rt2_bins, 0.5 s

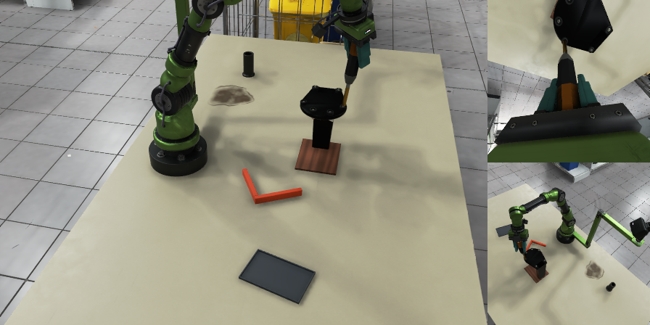R 477 68 346, 20 29 -94, -68 73 8, 35. Camera 465 -1109 898, -19 77 -61, 97 23 -1

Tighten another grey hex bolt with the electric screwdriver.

0 128 128 126 128 128 128 251
